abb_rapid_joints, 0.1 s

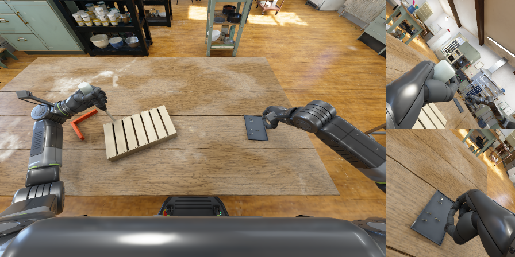R joints 20 67 -23 124 43 -69 44, 431 -327 835, 0 0 -100, 100 -1 0, 0, tips 19 42 106, 20 52 107, 7 45 63, -10 43 56, -22 41 51. L joints 21 41 10 76 133 -84 6, 453 329 983, -25 -96 8, -96 24 -15, 0, tips 35 -63 103, 20 -36 70, 5 -35 70, -9 -31 65, -22 -29 64. Torso joints 248. Base. Head 0 53. Camera 103 0 1322, 53 0 -85, 0 -100 0
T_ROB_R: MoveAbsJ [19.6,67.2,-22.9,124.4,43.1,-69.4,44.0], vmax, fine, tool0;
T_ROB_R: g_MoveTo 0.0;
T_ROB_R: Set_thumb [18.9,41.9,106.3];
T_ROB_R: Set_index [19.6,51.6,107.2];
T_ROB_R: Set_middle [6.8,45.1,62.9];
T_ROB_R: Set_ring [-9.8,43.4,55.8];
T_ROB_R: Set_little [-21.8,41.5,50.9];
T_ROB_L: MoveAbsJ [20.9,40.6,10.4,75.7,133.0,-83.5,6.3], vmax, fine, tool0;
T_ROB_L: g_MoveTo 0.0;
T_ROB_L: Set_thumb [35.2,-63.5,102.6];
T_ROB_L: Set_index [19.7,-36.3,69.7];
T_ROB_L: Set_middle [5.4,-34.6,69.7];
T_ROB_L: Set_ring [-8.9,-30.7,65.4];
T_ROB_L: Set_little [-21.6,-29.2,64.0];
Set_torso [248.2];
Set_base [0.0,0.0,0.0];
Set_head [0.1,53.3];

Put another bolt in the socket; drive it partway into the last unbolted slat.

T_ROB_R: Set_thumb [18.9,46.8,102.3];
T_ROB_R: Set_index [20.2,47.2,104.9];
T_ROB_R: Set_middle [6.8,45.0,63.0];
T_ROB_R: Set_ring [-10.0,43.2,55.9];
T_ROB_R: Set_little [-21.1,41.5,51.6];
T_ROB_L: MoveAbsJ [20.9,40.7,10.4,75.9,132.9,-83.5,6.3], vmax, fine, tool0;
T_ROB_L: Set_thumb [34.0,-65.3,101.7];
T_ROB_L: Set_index [21.3,-45.6,55.7];
T_ROB_L: Set_middle [5.5,-46.4,58.5];
T_ROB_L: Set_ring [-10.8,-43.2,53.1];
T_ROB_L: Set_little [-22.1,-41.2,47.0];
